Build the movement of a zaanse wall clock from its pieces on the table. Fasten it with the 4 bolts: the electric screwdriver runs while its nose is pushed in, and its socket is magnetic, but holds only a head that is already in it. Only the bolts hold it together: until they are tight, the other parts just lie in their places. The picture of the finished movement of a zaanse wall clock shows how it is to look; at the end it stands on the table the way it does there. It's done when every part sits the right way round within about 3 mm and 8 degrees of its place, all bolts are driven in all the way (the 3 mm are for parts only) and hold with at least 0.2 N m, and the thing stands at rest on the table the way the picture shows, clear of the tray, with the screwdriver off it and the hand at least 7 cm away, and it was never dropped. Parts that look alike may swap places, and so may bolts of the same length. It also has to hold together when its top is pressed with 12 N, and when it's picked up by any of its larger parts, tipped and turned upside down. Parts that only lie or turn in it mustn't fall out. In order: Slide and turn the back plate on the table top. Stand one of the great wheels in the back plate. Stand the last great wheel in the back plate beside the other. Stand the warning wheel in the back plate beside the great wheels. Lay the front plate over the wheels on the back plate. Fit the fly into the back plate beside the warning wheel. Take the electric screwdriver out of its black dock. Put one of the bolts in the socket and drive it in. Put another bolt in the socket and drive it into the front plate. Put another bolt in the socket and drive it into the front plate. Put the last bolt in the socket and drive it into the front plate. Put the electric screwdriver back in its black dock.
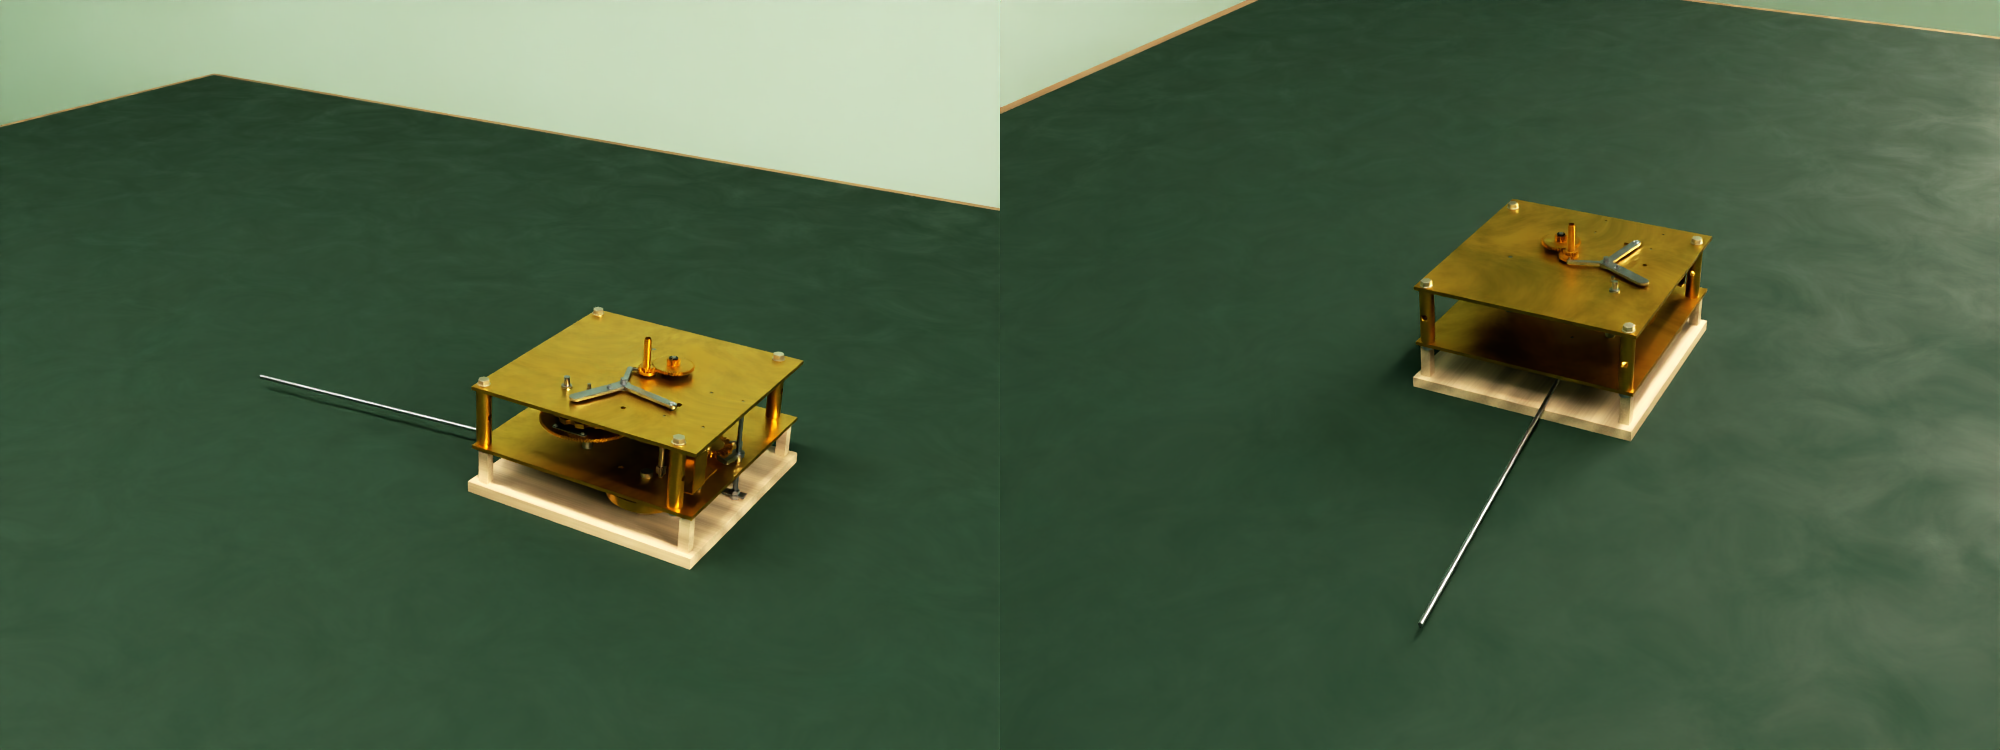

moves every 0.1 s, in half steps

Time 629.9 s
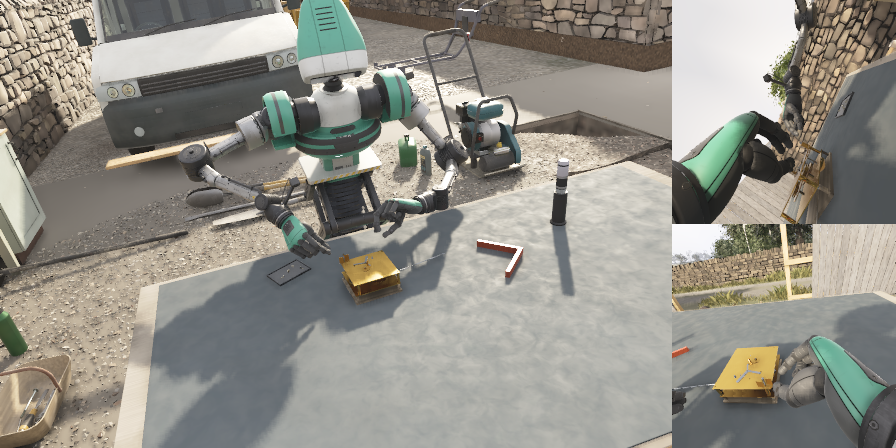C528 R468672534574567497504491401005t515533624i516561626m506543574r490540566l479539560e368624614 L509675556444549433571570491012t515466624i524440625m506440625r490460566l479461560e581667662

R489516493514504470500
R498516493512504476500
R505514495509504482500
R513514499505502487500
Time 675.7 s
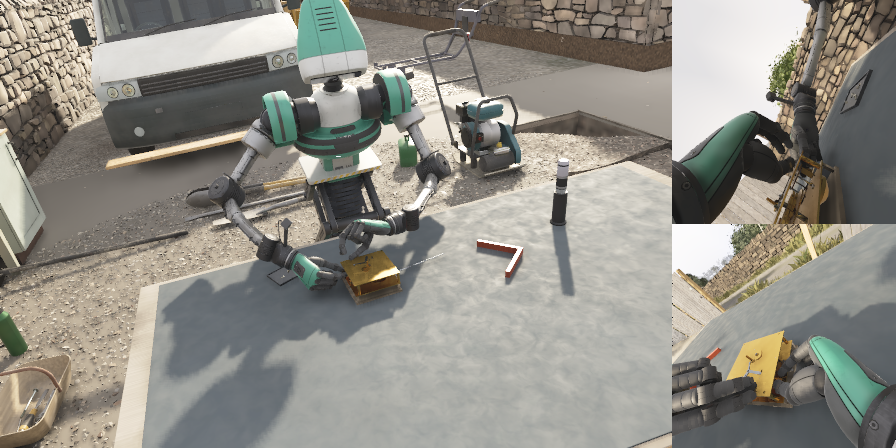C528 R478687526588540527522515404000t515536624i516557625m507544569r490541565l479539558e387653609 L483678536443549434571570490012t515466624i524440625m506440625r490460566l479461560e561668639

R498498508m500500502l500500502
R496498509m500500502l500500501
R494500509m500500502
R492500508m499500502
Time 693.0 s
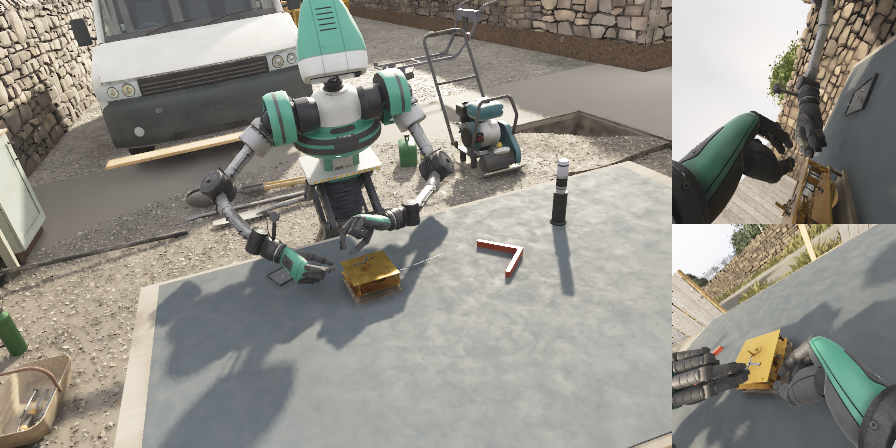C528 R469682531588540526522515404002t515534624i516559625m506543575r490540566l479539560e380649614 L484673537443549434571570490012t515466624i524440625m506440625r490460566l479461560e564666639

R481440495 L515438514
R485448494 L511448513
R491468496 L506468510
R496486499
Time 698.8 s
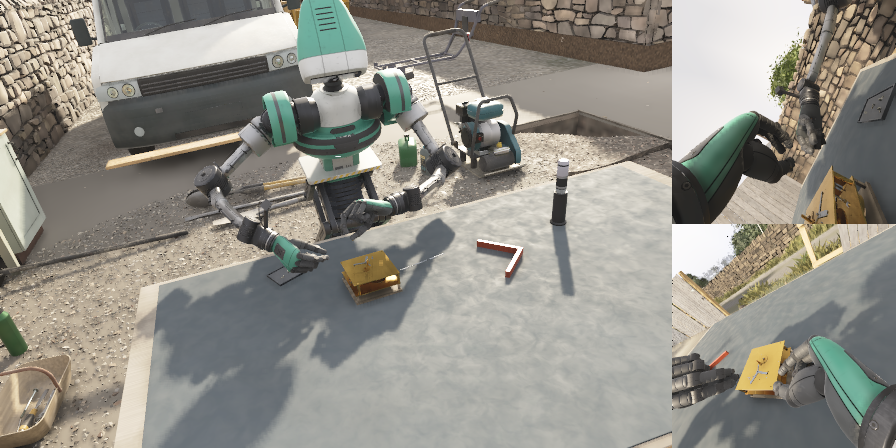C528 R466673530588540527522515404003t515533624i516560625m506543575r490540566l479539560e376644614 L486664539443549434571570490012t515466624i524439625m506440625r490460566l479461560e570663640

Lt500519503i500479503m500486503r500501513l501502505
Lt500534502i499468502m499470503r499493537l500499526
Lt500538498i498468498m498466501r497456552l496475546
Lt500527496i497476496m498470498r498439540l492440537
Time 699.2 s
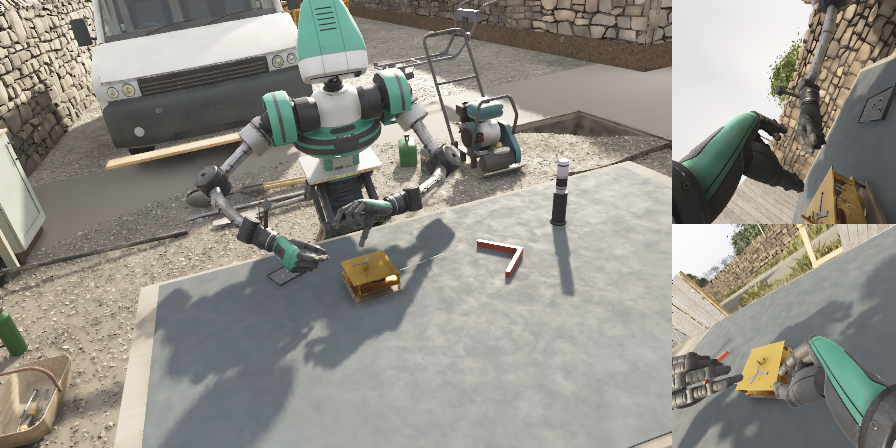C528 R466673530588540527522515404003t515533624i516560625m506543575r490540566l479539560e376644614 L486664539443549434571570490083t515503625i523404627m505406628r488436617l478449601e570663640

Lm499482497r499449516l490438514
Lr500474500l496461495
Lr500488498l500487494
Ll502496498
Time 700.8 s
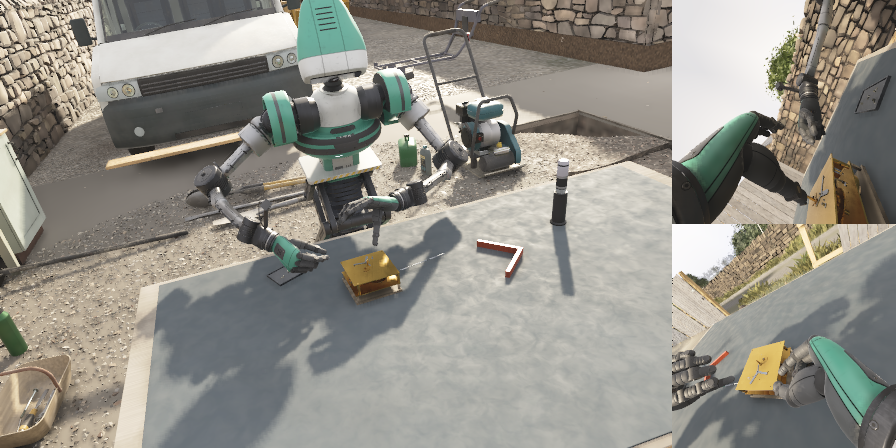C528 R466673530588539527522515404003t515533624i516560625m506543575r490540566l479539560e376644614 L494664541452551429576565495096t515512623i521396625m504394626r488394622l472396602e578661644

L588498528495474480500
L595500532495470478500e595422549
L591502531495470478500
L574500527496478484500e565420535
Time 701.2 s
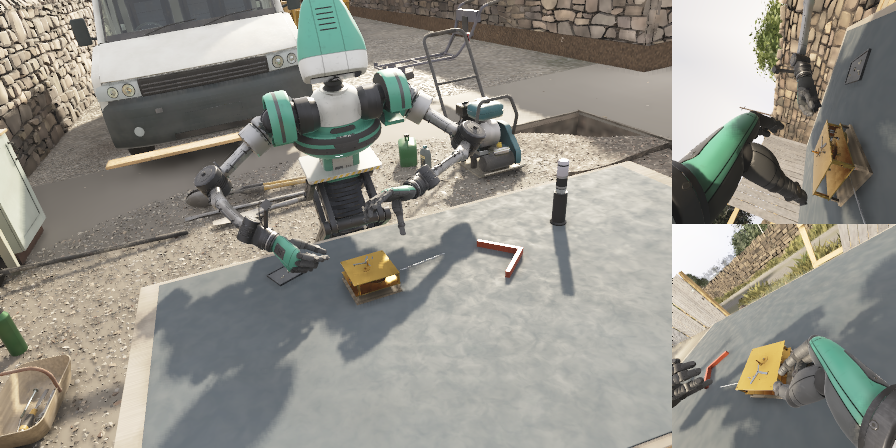C528 R466673530588539527522515404003t515533624i516560625m506543575r490540566l479539560e376644614 L513665547476554419584553510096t515512623i521396625m504394626r488394622l472396602e597646654

L553498520497486489500
L544502515499486489500
L547502512499484489500
L562500518497480487500
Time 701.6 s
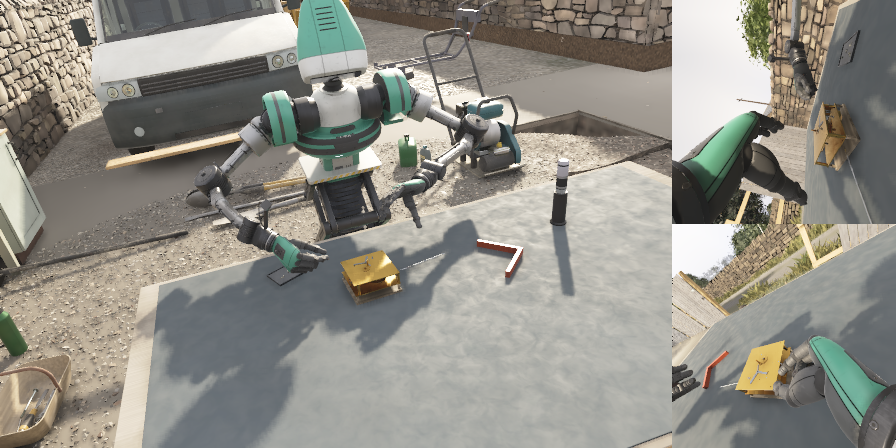C528 R466673530588539527522515404003t515533624i516560625m506543575r490540566l479539560e376644614 L524665551488554417587547518096t515512623i521396625m504394626r488394622l472396602e599647663

L580500526495476480500
L595502532495470478500
L599500531495468478500
L600500529494468476500
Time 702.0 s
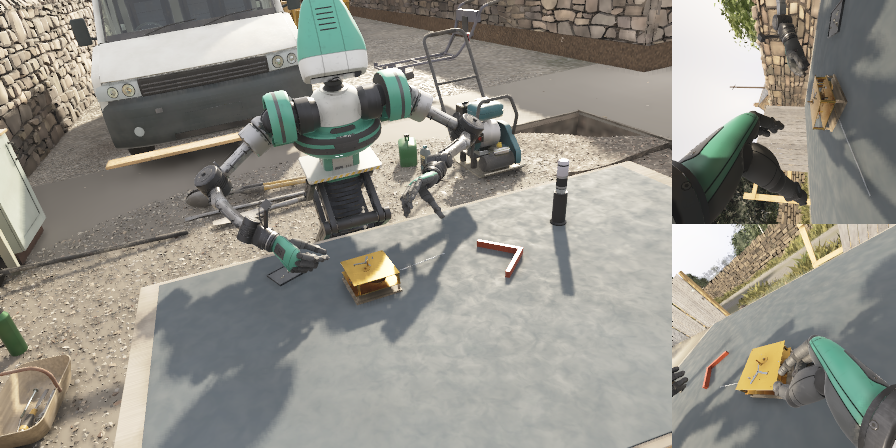C528 R466673530588540527522515404003t515533624i516560625m506543575r490540566l479539560e376644614 L543665557511551415587536533096t515512623i521396625m504393626r488394622l472396602e599650679

L596500528494468476500
L596502528496468476500
L600504528496468476500
L600504528494468476500
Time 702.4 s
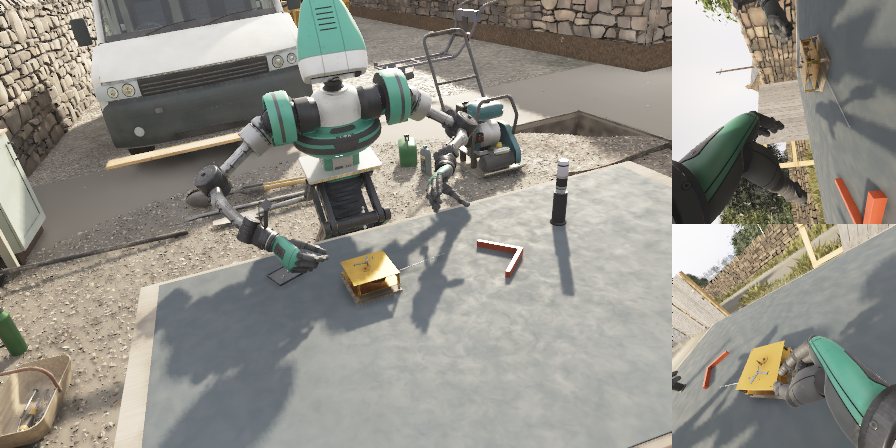C528 R466673530588539527522515404003t515533624i516560625m506543575r490540566l479539560e376644614 L563664563537544418583523550096t515512623i521396625m504393626r488394622l472396602e596651692

L598502529494468476500e461530554
L598502529495468478500
L600506528496468476500
L603506526494466476500
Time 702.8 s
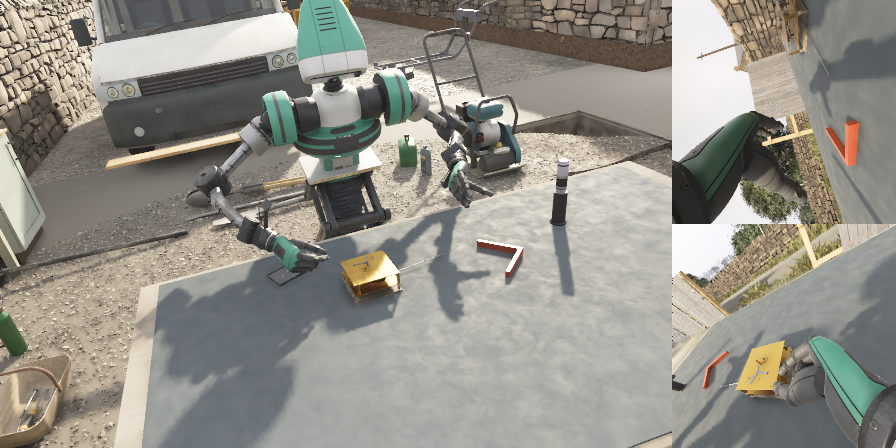C528 R466673530588540527522515404003t515533624i516560625m506543575r490540566l479539560e376644614 L584665569560534427574513566096t515512623i521396625m504393626r488394622l472396602e589656702

L604504528494466476500
L604502530496468476500
L604502530496468476500
L604504530493468478500
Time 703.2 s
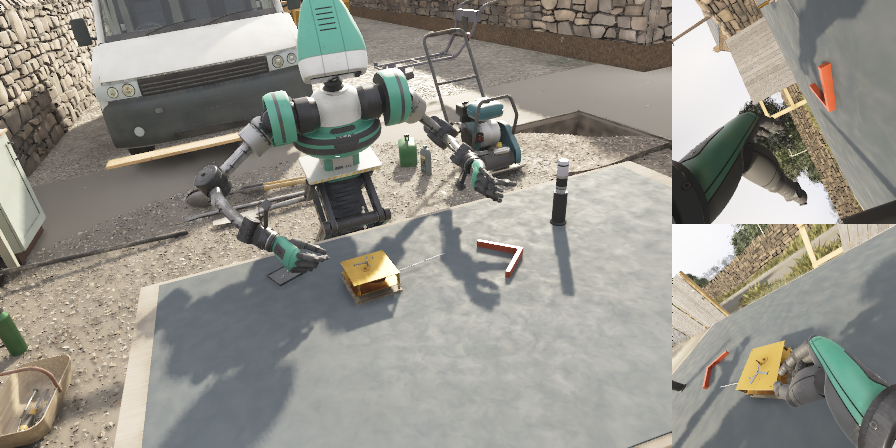C528 R466673530588540527522515404003t515533624i516560625m506543575r490540566l479539560e376644614 L606664576579520442559504581096t515512623i521396625m504393626r488394622l472396602e581662707

L602504528493468478500
L598504521495470478500
L595504516497474481500
L591504507498478485500
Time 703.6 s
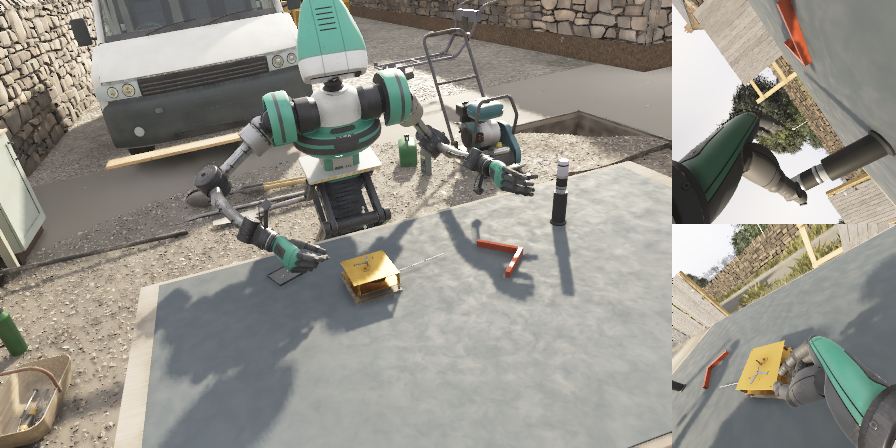C528 R466673530588540527522515404003t515533624i516560625m506543575r490540566l479539560e376644614 L627664581591505459541500591096t515512623i521396625m504393626r488394622l472396602e573669704

L587502497497484489500
L577498491498490493500
L559498488
L540498488
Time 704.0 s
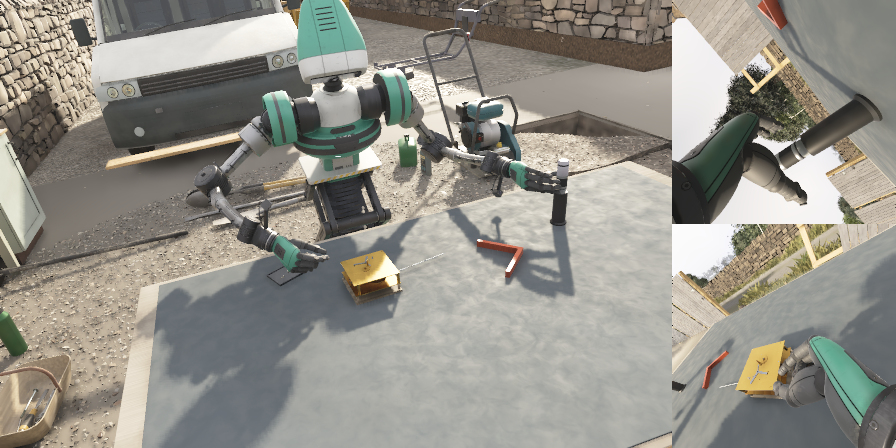C528 R466673530588540527522515404003t515533624i516560625m506543575r490540566l479539560e376644614 L643664580594499466534499594096t515512623i521396625m504393626r488394622l472396602e575670697

L525500490
L514500495
hold
hold
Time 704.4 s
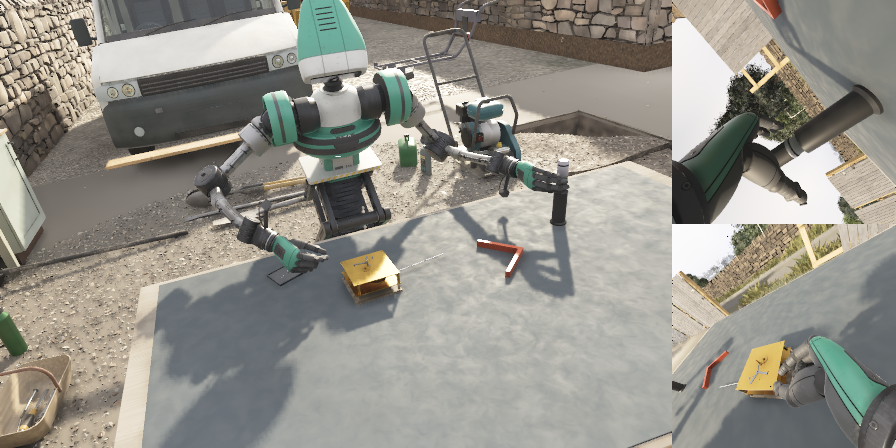C528 R466673530588540527522515404003t515533624i516560625m506543575r490540566l479539560e376644614 L647664579594500466534500594096t515512623i521396625m504393626r488394622l472396602e577669695

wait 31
L502498499m500501500
L509498496
L518498494t500498501i499500500m500502500r500502500l500501501
L525498490i499500500m500502500
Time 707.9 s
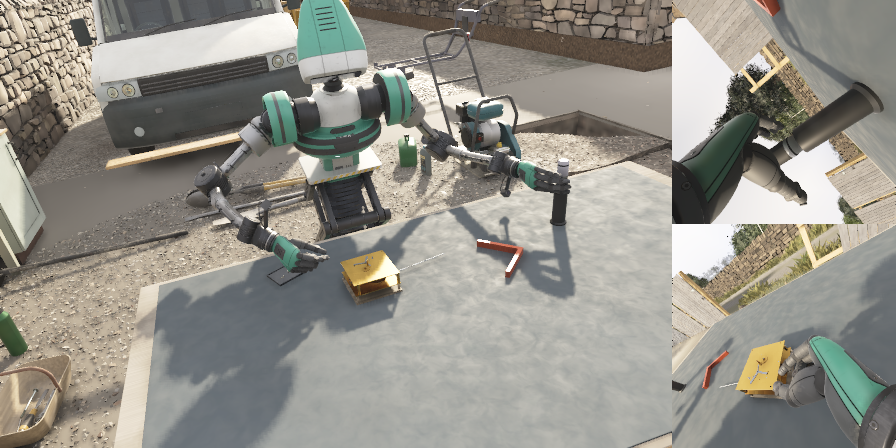C528 R466673530588540527522515404003t515533624i516560625m506543575r490540566l479539560e376644614 L648664578594500466534499594096t515512623i521397625m504395625r488394622l472396602e578669695

L534498488t501500500i500501500m500499500r500504500l500503502
L539498485t500489503i500506502m500503500l500502501
L539498485t500476504i500513503m500508500r500503500l500502501
L534498486t501460502i500521503m500513500
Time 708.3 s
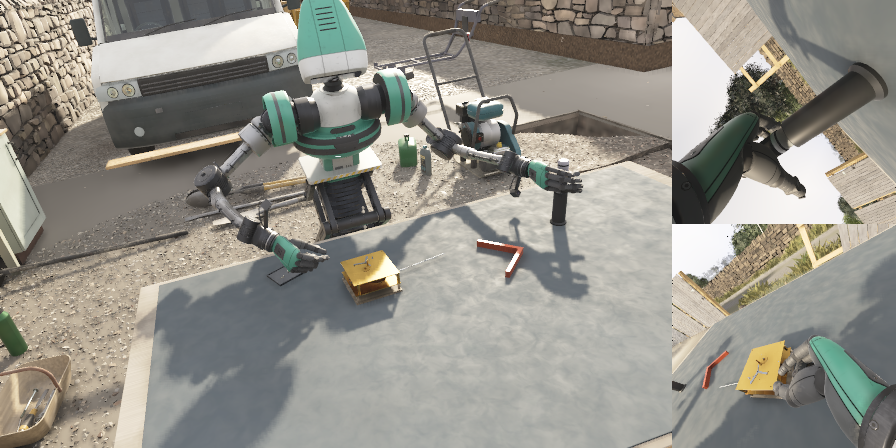C528 R466673530588540527522515404003t515533624i516560625m506543575r490540566l479539560e376644614 L656664575594499466534500594084t515500626i520403627m504399625r488398622l472399604e583666690

L527498490t501468500i500517501r500502500l500501501
L520496493t501481498i500510499m500507500
L511500497t499531497i501483497m500494500
Lt499536498
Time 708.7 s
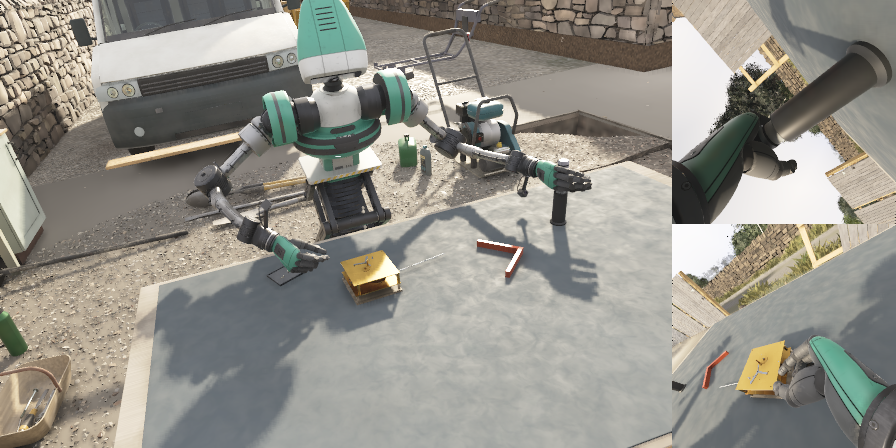C528 R466673530588540527522515404003t515533624i516560625m506543575r490540566l479539560e376644614 L660664574594500466534500594050t516476627i520416627m504407626r488400622l472401605e586664688

L502500500
hold
hold
hold
Li500502500
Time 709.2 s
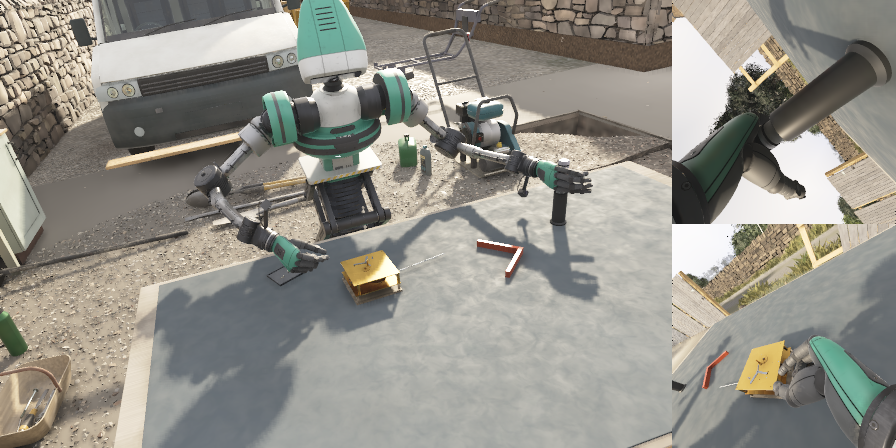C528 R466673530588540527522515404003t515533624i516560625m506543575r490540566l479539560e376644614 L661664574594500466534500594090t515506624i521401625m504401625r488400622l472401605e586664688

Lt504490502i500522500m500509499r500503500
Lt511471501i500551482m501535490r500524498l501510504
Lt516448490i499555451m501554465r501556475l504541501
Lt514444479i498531443m501545446r502556451l507561477
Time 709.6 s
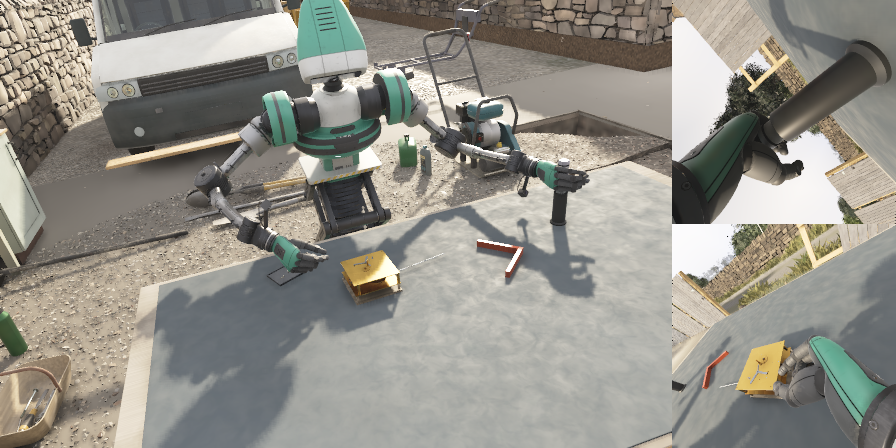C528 R466673530588540527522515404003t515533624i516560625m506543575r490540566l479539560e376644614 L661664574594500466534500594000t529465622i520461590m505450602r490445608l475432610e586664688

Lt507460478i500504460m500522456r501531444l505546451
Li500498487m500504478r501508467l501518453
Lt502493493i500498493m500500493r500500488l498498471
Lt501494494i500497493m500500494r500499491l499494483
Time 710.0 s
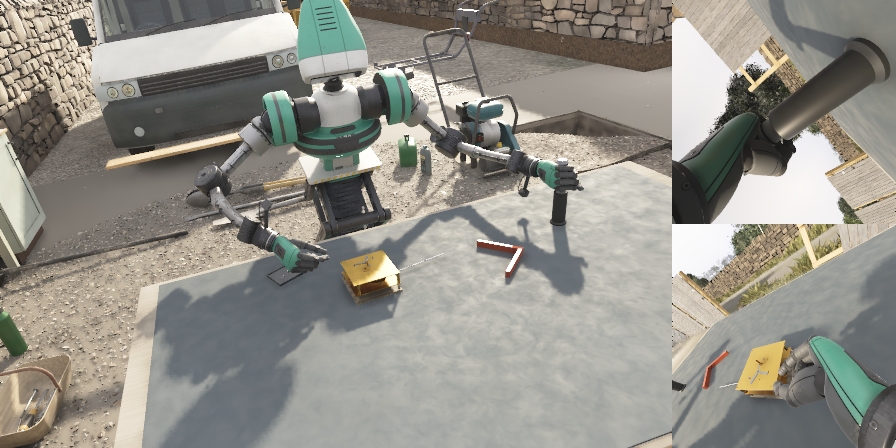C528 R466673530588540527522515404003t515533624i516560625m506543575r490540566l479539560e376644614 L661664574594500466534499594000t534439605i520462571m505462572r490465569l478467566e586664688

Li500497492m500499493r501498490l499493484
Lt500494496i501496492m501499492r501498489l499491484
Lt500496497i501495491m501498492r501497489l500490485
Lt500495497i501495491m501497491r501496488l500490485
Lt500495497i501494490m500497491r500495487
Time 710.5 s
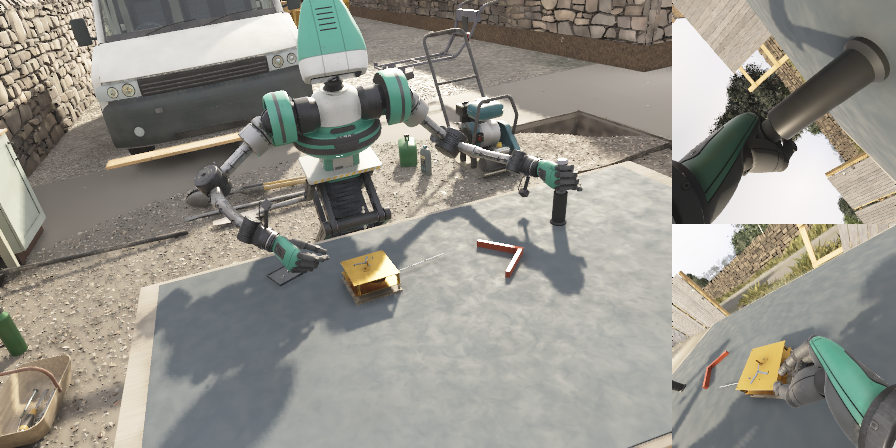C528 R466673530588540527522515404003t515533624i516560625m506543575r490540566l479539560e376644614 L661664574594499466534499594000t534437602i520462569m506463569r491466567l479467564e586664688

Lt500494497m500497490
Lt500494497i501493490m500496490r500494487l499491484
Lt500494497i501493489m500495489r500493486
Lm500495489
Lt499493496m500494488r500492486l500491484
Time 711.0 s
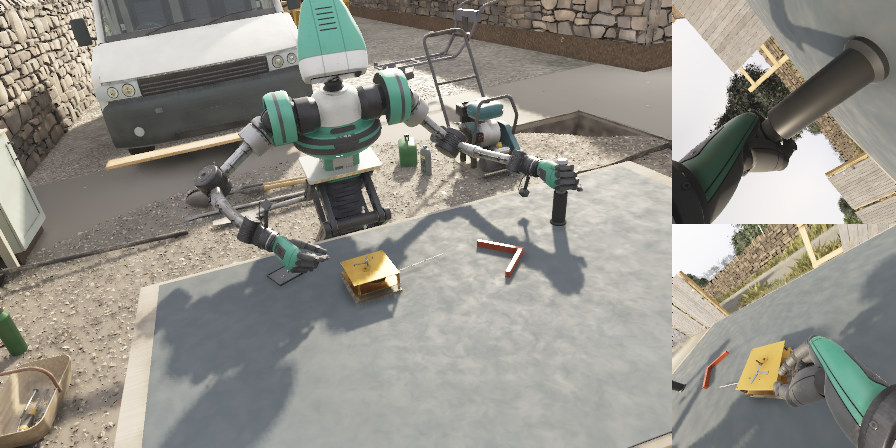C528 R466673530588540527522515404003t515533624i516560625m506543575r490540566l479539560e376644614 L661664574594499466534499594000t535436603i520462569m505463569r491467565l478468563e586664688

Ll500491483
Li500493489r500492486
hold
Lt499493495l500490483
Lm500494488
Lr500492486
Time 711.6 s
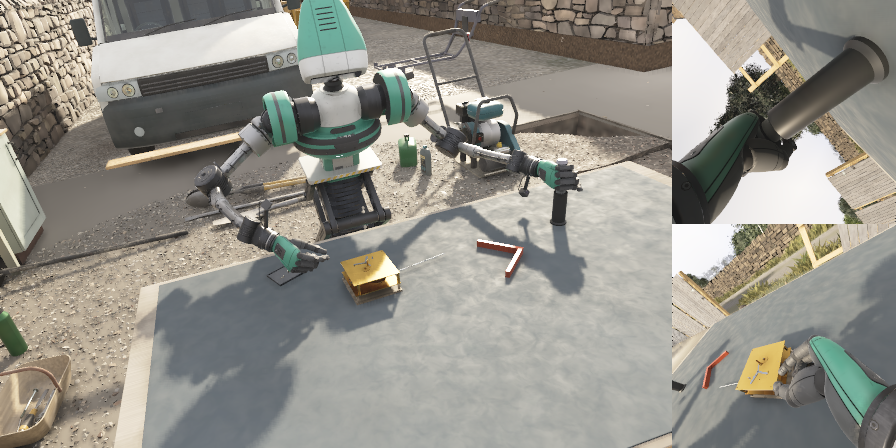C528 R466673530588540527522515404003t515533624i516560625m506543575r490540566l479539560e376644614 L661664574594499466534499594000t534435602i520462569m505463569r491467565l479468563e586664688

Lt499493495l500490483
Ll500490482
Lt499492495
Li501494489l500490482
L494498500
L494496500498500501500i501494488
L491488502
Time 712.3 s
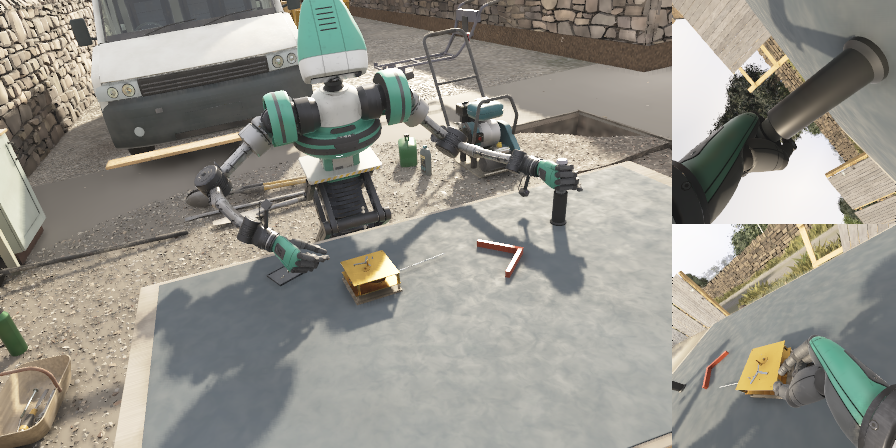C528 R466673530588540527522515404003t515533624i516560625m506543575r490540566l479539560e376644614 L661664574594500466534499594000t535435602i520462569m505463568r491468565l479469562e586664688

L491476502
L491458504t499492494
L495440503m500494488
L500426502
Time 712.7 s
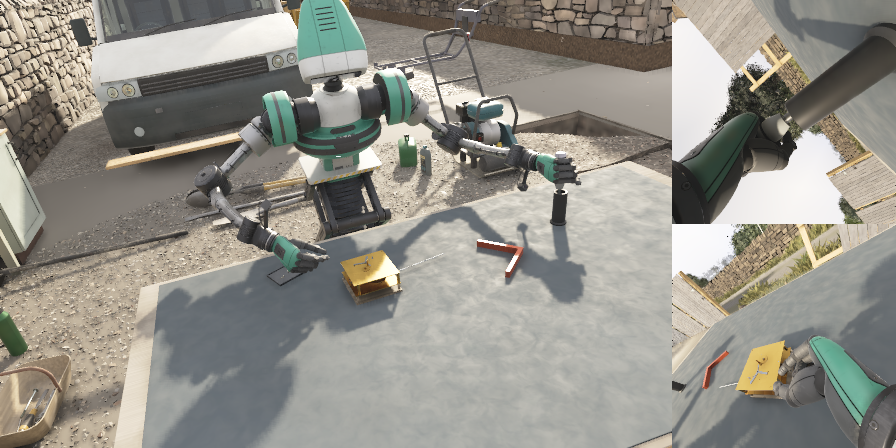C528 R466673530588540527522515404003t515533624i516560625m506543575r490540566l479539560e376644614 L660657575594499466534500594000t535435602i520463568m505463568r491468565l479469562e589661690

L504420501r499492486
L504416501500498502500
L504414501
L500420502500500502500
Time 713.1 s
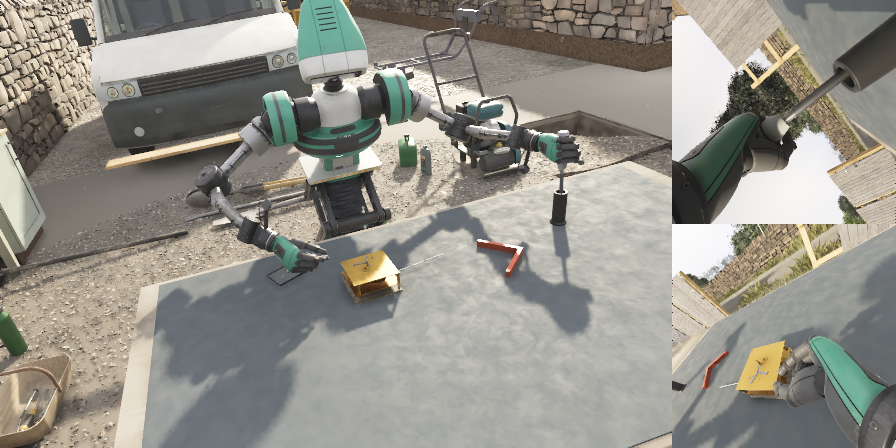C528 R466673530588540527522515404003t515533624i516560625m506543575r490540566l479539560e376644614 L661641575594500467533500594000t535435602i520463568m505463568r491468564l479469562e597650692

L498440500t498492495r500492486l500490483
L500462500
L500482500
hold
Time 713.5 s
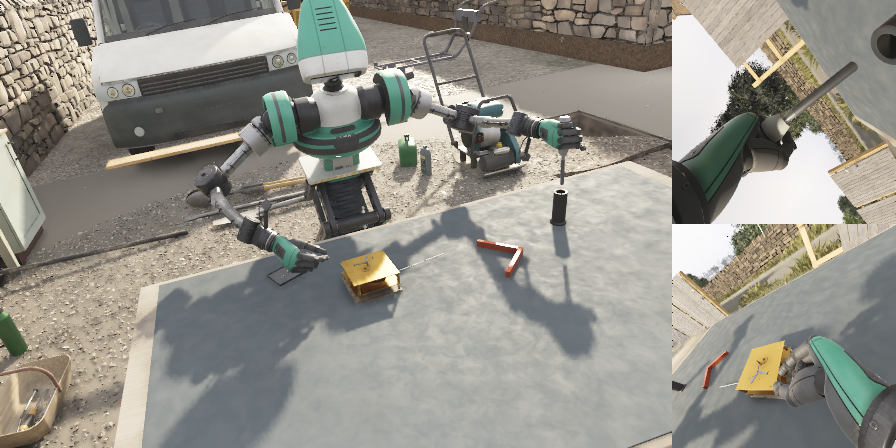C528 R466673530588540527522515404003t515533624i516560625m506543575r490540566l479539560e376644614 L661632575594500466534500594000t534435602i520463568m505463568r491468564l479469562e601644693

hold
hold
Lt498491494l499491483
hold
hold
hold
hold
Lt499491494
Lr500492487
hold
hold
Lm501494488
hold
hold
Lm500494488
hold
hold
hold
Lr499491487
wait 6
Lr500491488
Lt498491494
Lm499494488
hold
hold
hold
Lm500494488
hold
hold
hold
Lt498491493
hold
hold
hold
hold
Li500494488
Lt498491494r499492487
hold
hold
Lm501494488
Lt499491494i501494488
hold
Ri499501500
Rt500494501i499509502
Rt499480503i498524503 Ll500490483
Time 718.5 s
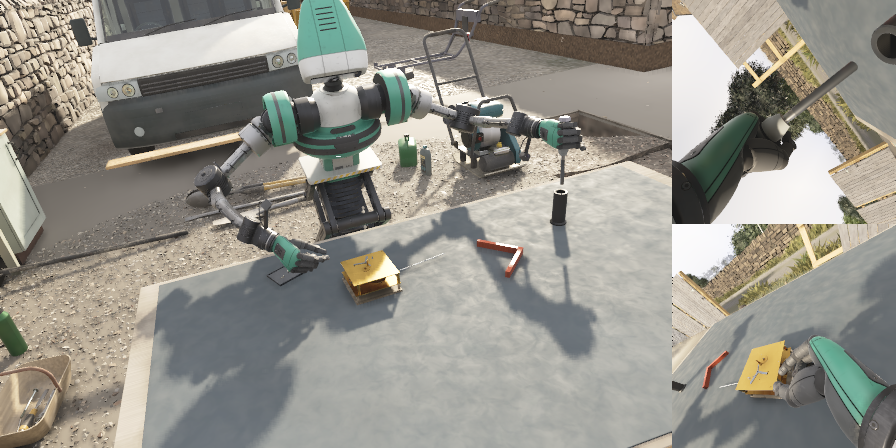C528 R466673530588540527522515404005t515532624i515562626m506543575r490540566l479539560e376644614 L661632575594500466534500594000t535435602i520463568m506463568r491468565l479469562e600644693

Rt500465501i499537500 Lm500494489
Rt500463497i500535496
Rt501474496 Lt498491494
hold
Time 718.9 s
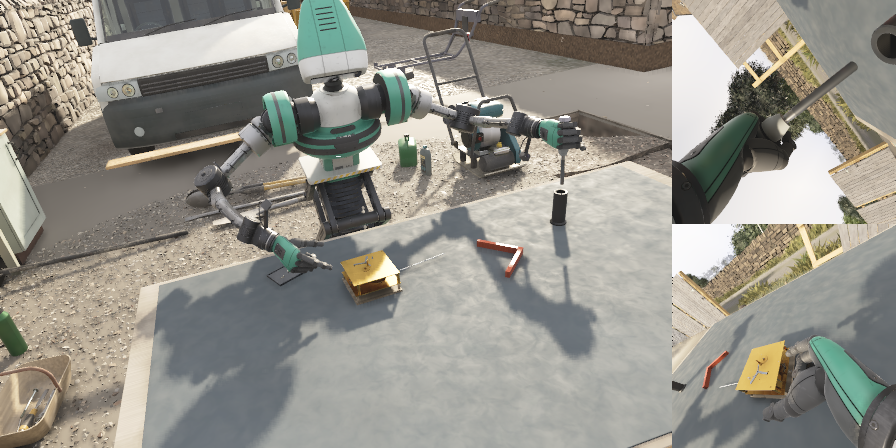C528 R466673530588540527522515404066t515493624i515603624m506543575r490540566l479539560e376644614 L661632575594500466534500594000t535435602i520463568m506463568r491468565l479469562e600644693

hold
hold
Rt500499500 Ll499491483
Lr500491487
hold
Lt499491494
Lm499494489
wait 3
Rt500501500i500496501
R498500501t500506502i500487502
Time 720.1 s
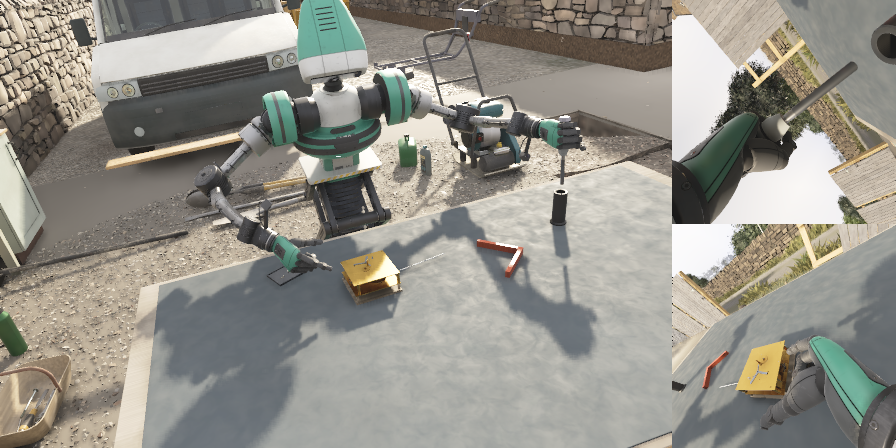C528 R466673530588540527522515404071t515488623i515604624m506543575r490540566l479539560e376644614 L661632575594500466534500594000t535435602i520463568m505463568r491468565l479469562e600644693

R497500503498496501500t500512501i500483496 Lm500494489
R495502505493490502500t500514500i500486493 Lt498491494
R492502506489486501500t500511498i501489486
R487502509485480500500t500509493i502489487
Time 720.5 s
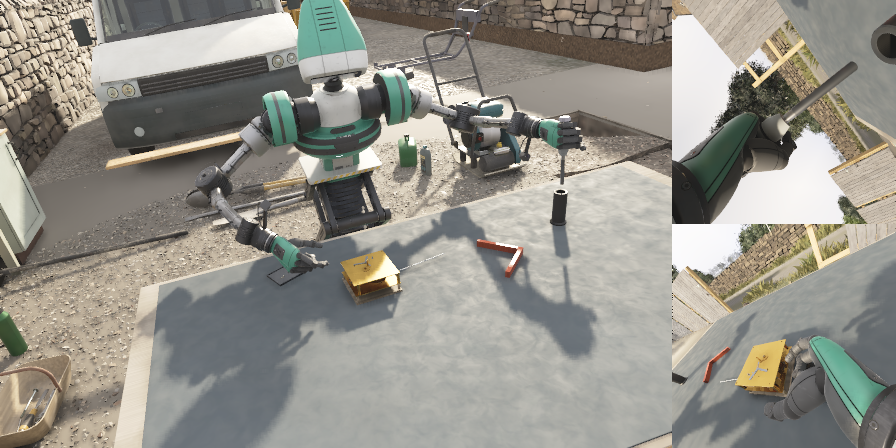C528 R465674531586542530528512405045t515503624i515583617m506543575r490540566l479539560e377645614 L661632575594500466534500594000t535435602i520463568m505463568r491468565l479469562e600644693

R486502513483478502500t500511486i501489491
R487502511484478504500t500510485i501490497
R487504509484478504500t501511489i501490499
R490502508487480503500t501510495i501488500 Lm501494489
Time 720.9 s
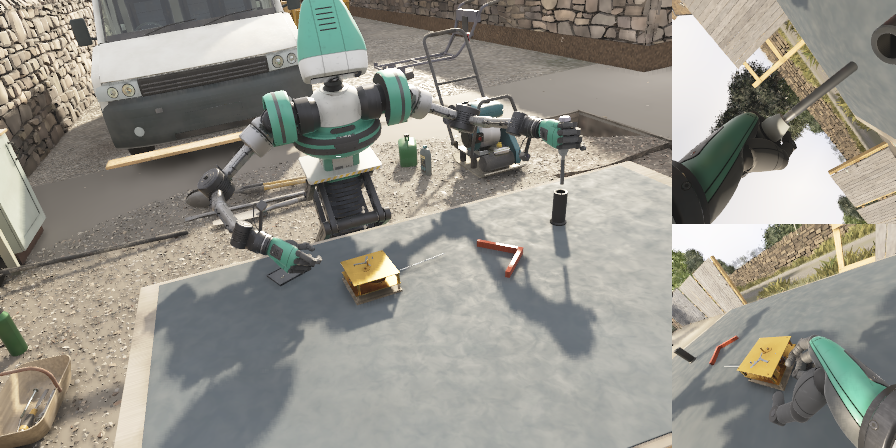C528 R462675533580547538542502409025t516516608i517569608m506543575r490540566l479539560e379647613 L661632575594500466534500594000t535435602i520463568m505463568r491468565l479469562e600644693

R489502510487482501500t501510498i500495500 Ll500490483
R490502508489484501500t501510500i501495500 Li501494488
R490502508489484501500t501507500i501497500e504496493
R492500508489484501500t501507500
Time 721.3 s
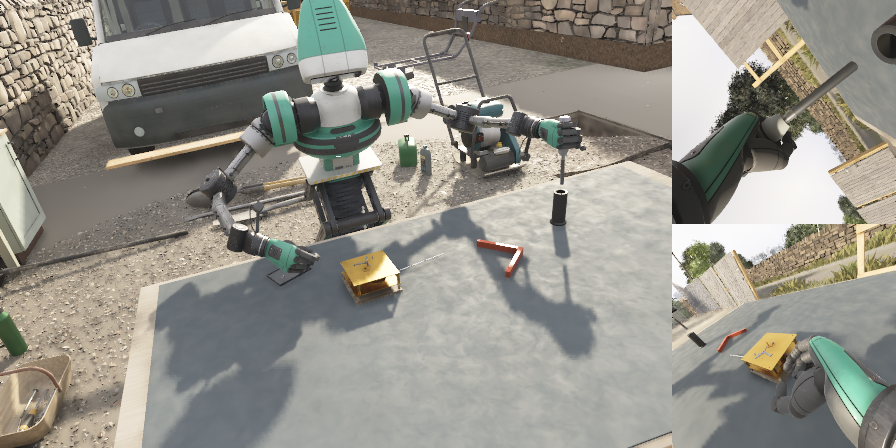C528 R460676535574551543552495415009t517529607i518562608m506543574r490540566l479539560e380648612 L661632575594500466534500594000t535435602i520463568m506463568r491468565l479469562e600644693

R492500508489486503500t500499499i501495498m500500499
R492504508489484503500t501508495i502488493m500500497r500500498l500500498 Lm500494489
R490504508489482503500t502516491i504481488r500500497l501500497
R489504510487480503500t502519490i503484490m500500497r500500497 Lr499492487
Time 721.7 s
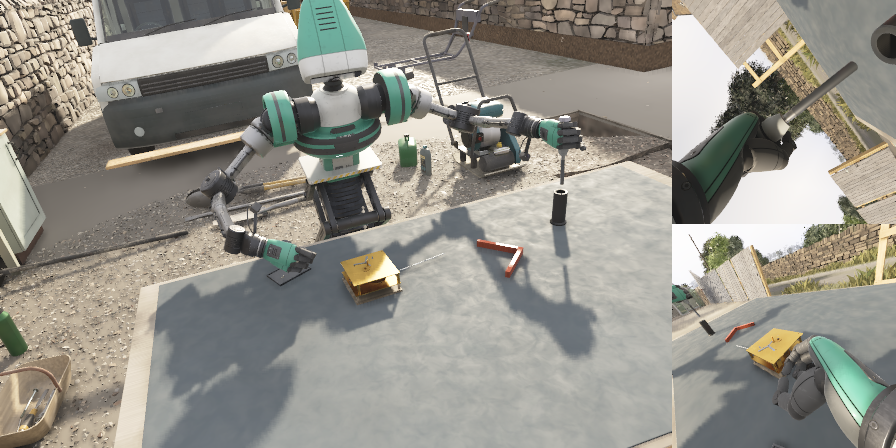C528 R458676537568556547562490422000t518538603i520550602m506543572r490540564l479539558e381648610 L661632575594500466534500594000t535435602i520463568m506463568r491468565l479469562e600644693

R489504512485478502500t499496503i498510506m500500502r500500502l500500502 Ll499491483
R486504515483476504500t499495504r500500502l500500502
R483504516481472503500r500500502
R483504516478470505500m500500501r500500501l500500501 Lm499494489
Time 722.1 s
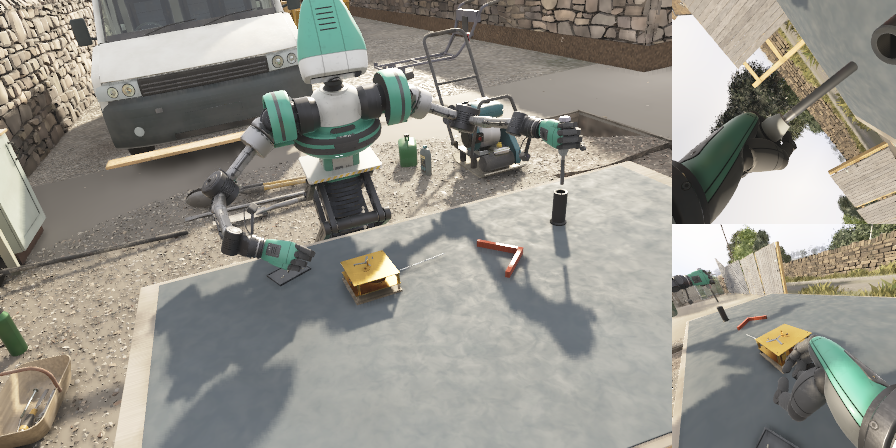C528 R455678539559564550574482435001t518535606i518559608m506543574r490540565l479539559e383648609 L661632575594500466534500594000t535435602i520463568m506463568r491468564l479469562e600644693

R485504517478468505500
R483504518478468505500
R481506518478468505500
R483506518478468505500
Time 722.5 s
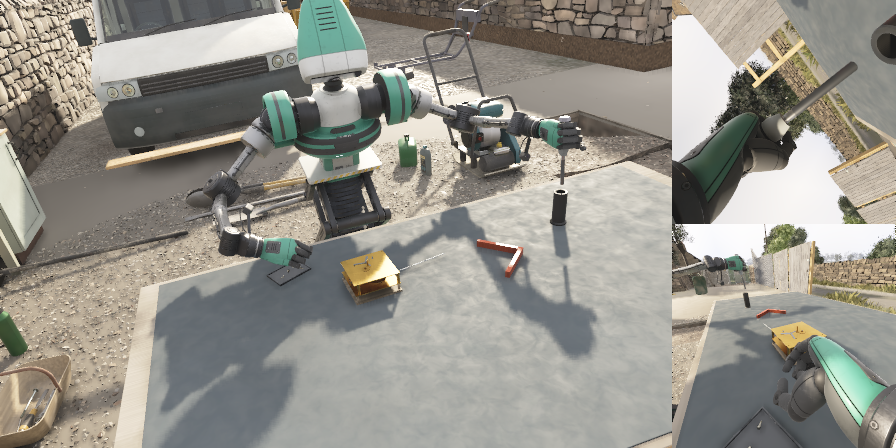C528 R451679543545573551587476457003t518534606i518560608m506543574r490540566l479539560e385648606 L661632575594500466534500594000t535435602i520463568m505463568r491468564l479469562e600644693

R483504516478468505500
R483504516478468505500
R483504518478470505500 Lm500494489r500491487
R482506520478470505500
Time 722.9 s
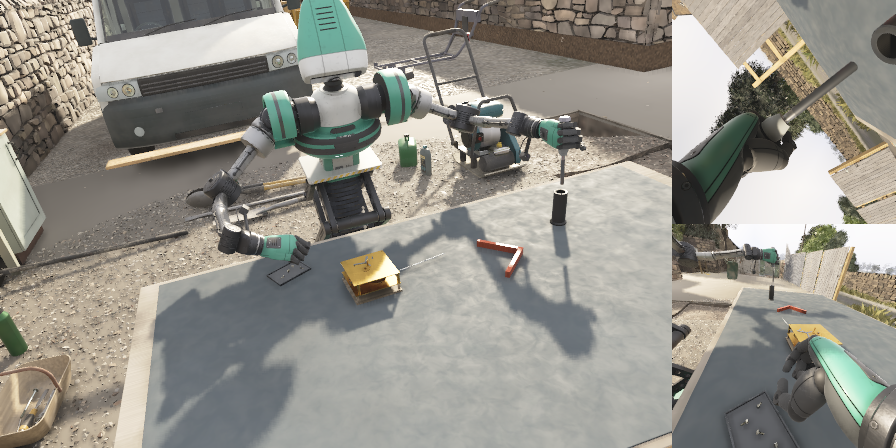C528 R447681546532582547595474481003t518534606i518560608m506543574r490540566l479539560e385647605 L661632575594500466534500594000t535435602i520463568m505463568r491468564l479469562e600644693

R481504520476468504500
R482504520476468504500
R482504520478468505500
R481506520478468505500 Lm501493489
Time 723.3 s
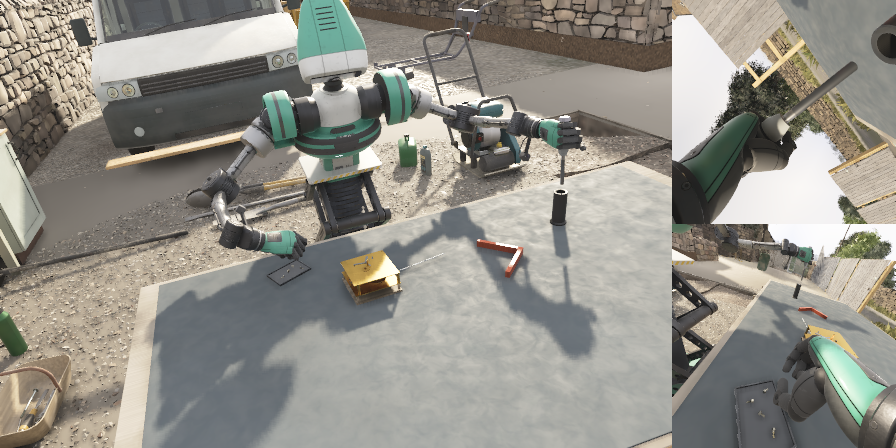C528 R443682550519590538597476507003t518534606i518560608m506543574r490540566l479539560e384645605 L661632575594500466534500594000t535435602i520463568m505463568r491468564l479469562e600644693

R481504520478468505500
R482508522480470505500
R484510521481472503500e484488506
R487516519483476504500
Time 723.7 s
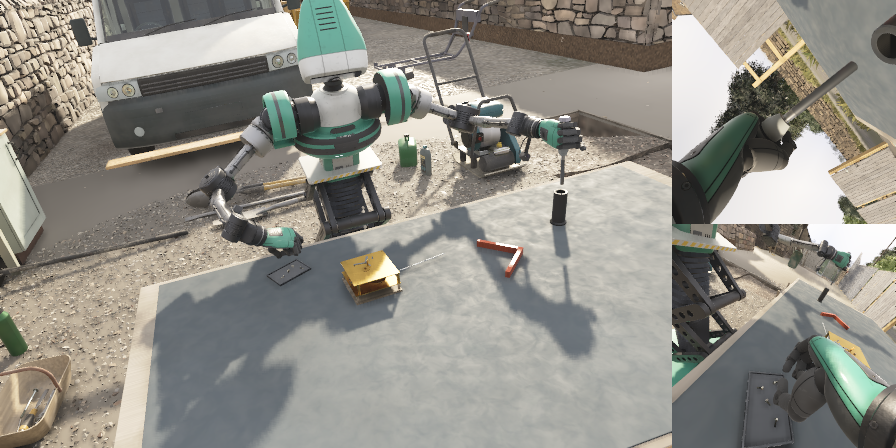C528 R439684554510596527593482531003t518534606i518560608m506543574r490540566l479539560e382644606 L661632575594500466534501594000t535435602i520463568m506463568r491468564l479469562e600644693

R489520518487480503500 Lm500494489
R492524516491486502500
R497524512496492501500
R500520506
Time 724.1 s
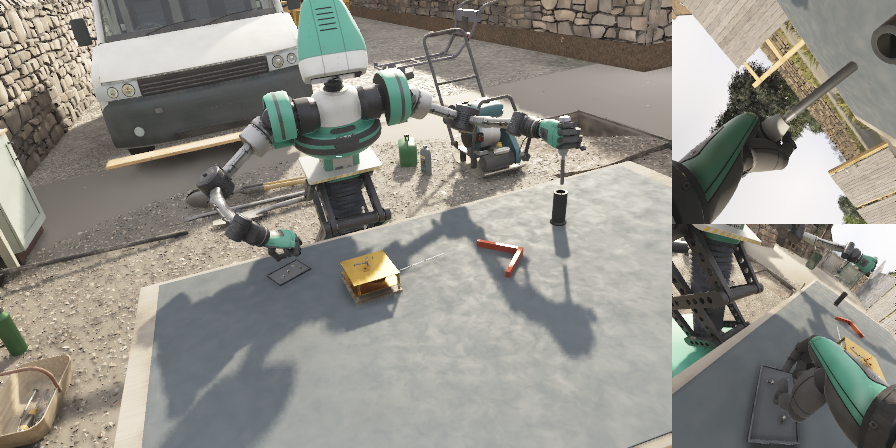C528 R437689556505598521590486542003t518534606i518560608m506543574r490540566l479539560e380643608 L661632575594500466534500594000t535435602i520463568m506463568r491468564l479469562e601644693

R501516504
R501510502500500500500 Ll500490483
hold
Lm499494489
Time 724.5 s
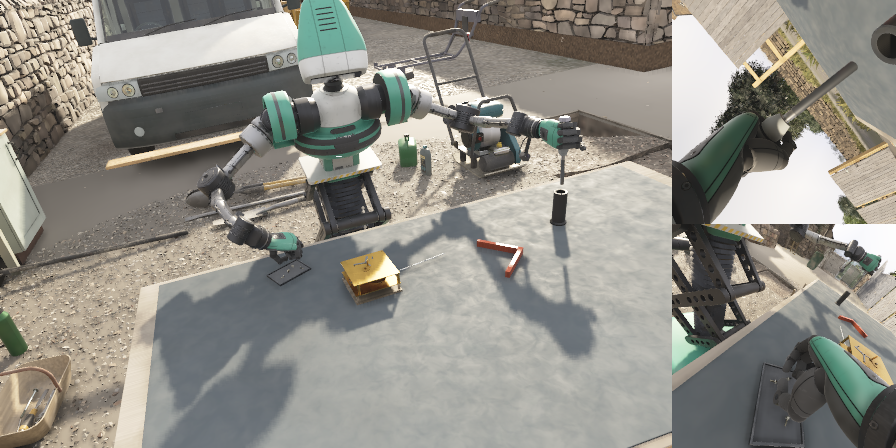C528 R438691557505598521590486542003t518534606i518560608m506543574r490540566l479539560e380644608 L661632575594500466534500594000t535435602i520463568m505463568r491468564l479469562e601644693

hold
hold
Ll499490483
hold
hold
Lm500494489
hold
Lr499492487
hold
Lt499491493
hold
hold
hold
Lm501494489
hold
Lt499491495
hold
hold
Lr500491487
hold
Lm500494489l499491484
hold
Lt498491493
hold
hold
Lm499494488
hold
Ll499490484
hold
hold
hold
hold
Lm500494489
hold
hold
Lt499492495
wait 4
Ll500490483
hold
Lm501494489
R500504502500498500500
R500510502498494500500
R499522504498490500500 Lt498492494i500494488
